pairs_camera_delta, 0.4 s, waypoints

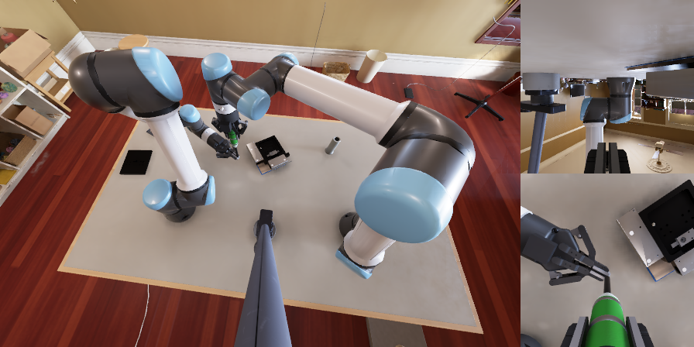R -111 -158 697, 0 41 91, 99 11 -5, 31. L -129 -91 873, 79 60 -13, 60 -72 34, 2. Camera 842, 0 -42 -91

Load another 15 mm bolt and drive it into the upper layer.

R: position x=+0 y=+3 z=+5 rotation rx=+0.5 ry=+0.2 rz=-0.1 grip=-31 | L: position x=+0 y=-1 z=-1 rotation rx=-0.1 ry=+0.1 rz=+0.0 grip=-1
